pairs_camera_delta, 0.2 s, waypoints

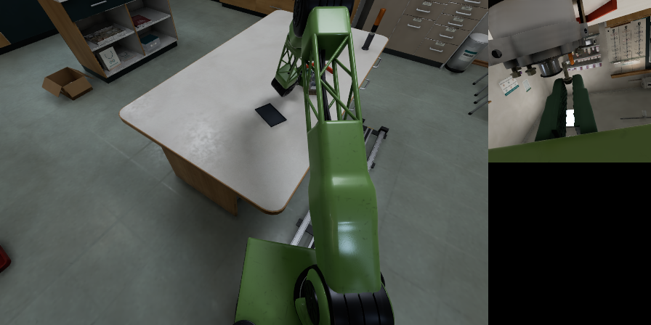R 356 -495 1108, 70 -50 51, -71 -58 40, 10. Base. Head 10 55. Camera 724, 0 -57 -82

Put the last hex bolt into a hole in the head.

position x=-2 y=+0 z=+3 grip=-10 | base forward=+0 left=+0 turn_left=+0.0
